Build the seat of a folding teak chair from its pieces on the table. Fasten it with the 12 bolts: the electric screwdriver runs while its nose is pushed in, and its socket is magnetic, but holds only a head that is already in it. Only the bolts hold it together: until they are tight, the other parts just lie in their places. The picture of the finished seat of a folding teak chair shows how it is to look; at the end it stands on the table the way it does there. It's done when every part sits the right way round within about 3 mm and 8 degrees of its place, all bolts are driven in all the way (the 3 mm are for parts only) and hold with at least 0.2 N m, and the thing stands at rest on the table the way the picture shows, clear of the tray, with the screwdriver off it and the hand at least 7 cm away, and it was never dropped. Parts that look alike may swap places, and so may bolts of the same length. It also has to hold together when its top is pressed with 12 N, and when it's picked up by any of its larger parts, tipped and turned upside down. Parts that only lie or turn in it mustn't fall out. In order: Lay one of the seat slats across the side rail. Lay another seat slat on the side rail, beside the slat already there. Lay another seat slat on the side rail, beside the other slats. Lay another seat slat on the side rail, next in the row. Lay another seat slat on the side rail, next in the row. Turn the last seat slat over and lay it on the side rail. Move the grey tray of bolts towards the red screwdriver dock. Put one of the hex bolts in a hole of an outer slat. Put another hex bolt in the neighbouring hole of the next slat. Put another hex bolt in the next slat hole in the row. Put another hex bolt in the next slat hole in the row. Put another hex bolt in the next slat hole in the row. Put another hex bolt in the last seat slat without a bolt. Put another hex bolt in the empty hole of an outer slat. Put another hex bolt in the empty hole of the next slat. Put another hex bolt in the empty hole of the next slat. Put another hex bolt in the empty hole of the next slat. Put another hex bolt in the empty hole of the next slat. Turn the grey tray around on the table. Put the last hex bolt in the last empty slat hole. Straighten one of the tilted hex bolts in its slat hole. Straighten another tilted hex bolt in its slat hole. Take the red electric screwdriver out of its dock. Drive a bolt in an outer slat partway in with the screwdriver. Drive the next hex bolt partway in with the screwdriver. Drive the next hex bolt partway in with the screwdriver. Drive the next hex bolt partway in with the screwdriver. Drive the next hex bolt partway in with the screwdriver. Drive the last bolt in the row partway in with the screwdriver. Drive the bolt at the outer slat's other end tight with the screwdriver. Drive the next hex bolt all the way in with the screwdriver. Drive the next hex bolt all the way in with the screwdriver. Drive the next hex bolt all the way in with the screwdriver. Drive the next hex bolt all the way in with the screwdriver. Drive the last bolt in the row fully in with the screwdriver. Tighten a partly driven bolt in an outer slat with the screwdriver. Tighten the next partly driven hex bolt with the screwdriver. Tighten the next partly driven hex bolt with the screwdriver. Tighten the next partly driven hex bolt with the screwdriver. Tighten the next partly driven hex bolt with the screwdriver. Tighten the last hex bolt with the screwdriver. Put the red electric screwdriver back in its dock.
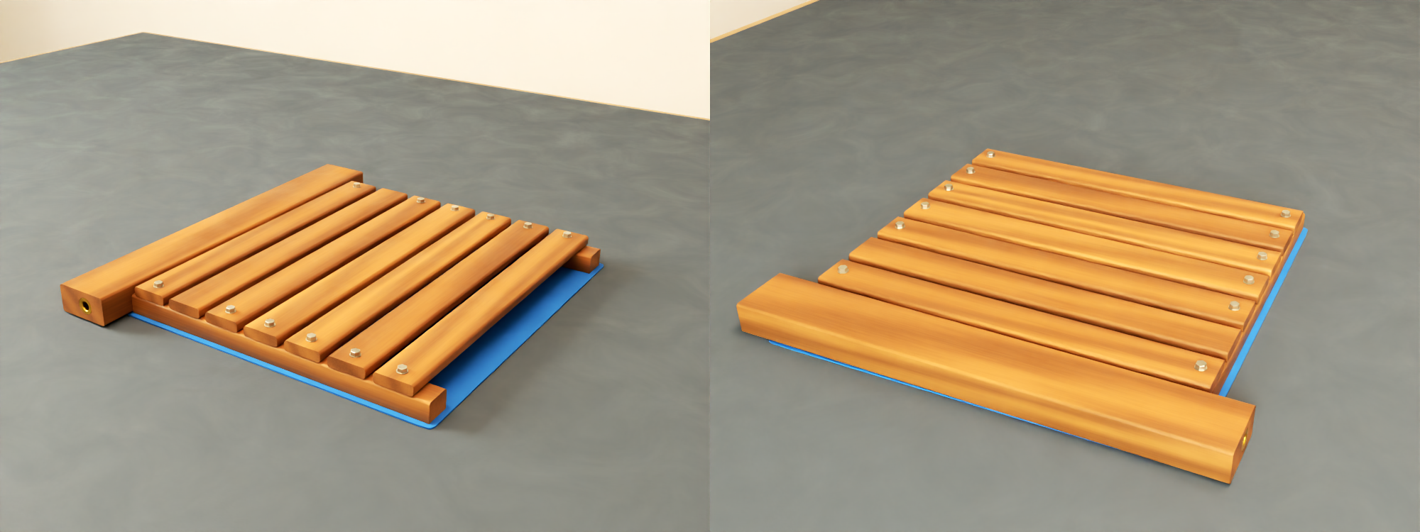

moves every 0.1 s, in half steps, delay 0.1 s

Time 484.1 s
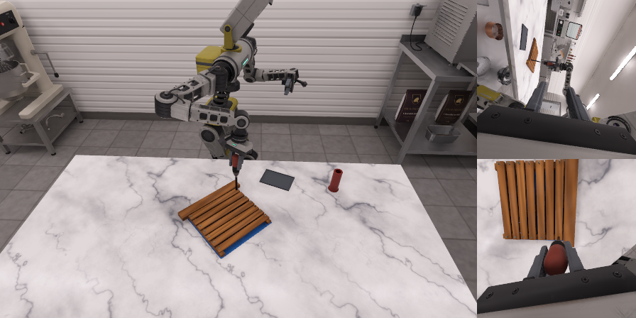C540 R496702476487598484422500562032e432634491 L567685613467499406500400501040e521699696

R521472476
R535482456
R543490449
R539496453
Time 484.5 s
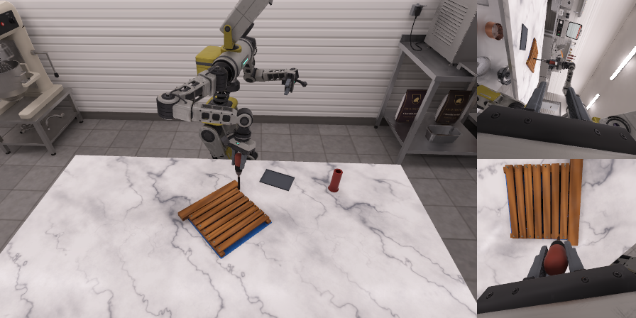C540 R500697470487598484422500562032e436635488 L567685613467499406500400501040e521699696

R528504470
R514508486
R504506495
hold
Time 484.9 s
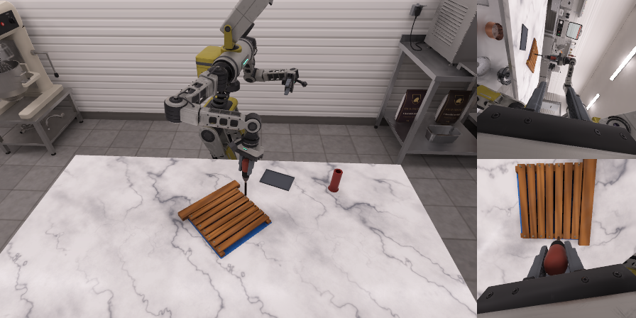C540 R506698463487598484422500562032e443636484 L567685613467499406500400501040e521699696

hold
hold
hold
hold
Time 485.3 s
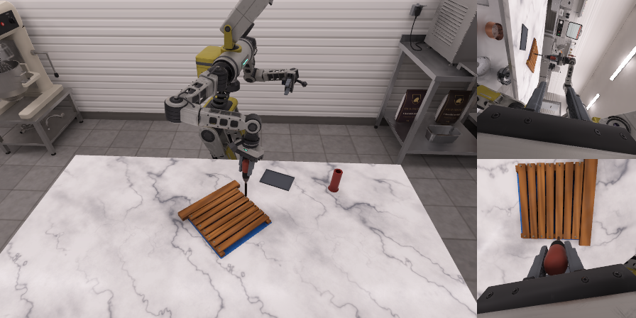C540 R506699463487598484422500562032e443636484 L567685613467499406500400501040e521699696

hold
hold
R500502500
R500510500
